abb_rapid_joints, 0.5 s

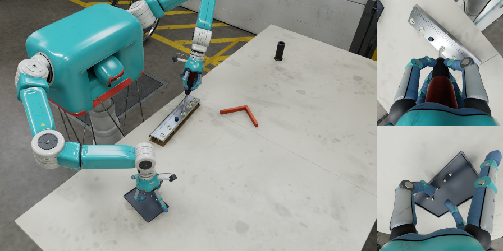R joints 69 44 -71 79 -100 81 -34, 533 -229 23, 0 0 -100, -15 -99 0, 29, tips 0 -21 111, 93 0 112, 0 21 111, -96 0 108. L joints 114 82 -120 131 -67 38 -129, 358 218 160, 4 -43 -90, -100 0 -5, 22, tips 0 19 121, 18 0 122, 0 -17 121, -18 0 121. Torso joints 387. Base. Camera 1098 -713 1091, -45 56 -70, 78 63 0
T_ROB_R: MoveAbsJ [69.2,44.4,-70.8,79.1,-100.4,80.7,-33.5], vmax, fine, tool0;
T_ROB_R: g_MoveTo 28.9;
T_ROB_R: Set_thumb [0.0,-21.1,111.3];
T_ROB_R: Set_index [92.7,0.0,111.6];
T_ROB_R: Set_middle [0.0,21.1,111.2];
T_ROB_R: Set_ring [-95.9,0.0,108.5];
T_ROB_L: MoveAbsJ [114.1,81.9,-120.5,131.5,-66.7,37.7,-128.6], vmax, fine, tool0;
T_ROB_L: g_MoveTo 22.4;
T_ROB_L: Set_thumb [0.0,19.0,121.2];
T_ROB_L: Set_index [17.7,0.0,121.8];
T_ROB_L: Set_middle [0.0,-16.8,121.5];
T_ROB_L: Set_ring [-18.1,0.0,121.3];
Set_torso [387.0];
Set_base [0.0,0.0,0.0];

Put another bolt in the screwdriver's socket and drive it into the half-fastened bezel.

T_ROB_R: MoveAbsJ [69.1,44.1,-70.9,78.5,-100.4,80.6,-33.8], vmax, fine, tool0;
T_ROB_R: g_MoveTo 28.5;
T_ROB_R: Set_thumb [0.0,-21.3,111.3];
T_ROB_R: Set_index [95.3,0.0,108.8];
T_ROB_R: Set_middle [0.0,21.0,111.1];
T_ROB_R: Set_ring [-95.9,0.0,108.4];
T_ROB_L: MoveAbsJ [110.5,81.1,-111.3,120.5,-47.6,44.9,-143.5], vmax, fine, tool0;
T_ROB_L: g_MoveTo 7.6;
T_ROB_L: Set_thumb [1.0,-2.0,108.2];
T_ROB_L: Set_index [-14.3,-2.0,98.8];
T_ROB_L: Set_middle [5.0,13.2,100.5];
T_ROB_L: Set_ring [13.0,-2.0,98.2];
Set_torso [389.1];
Set_base [-0.1,0.0,0.0];
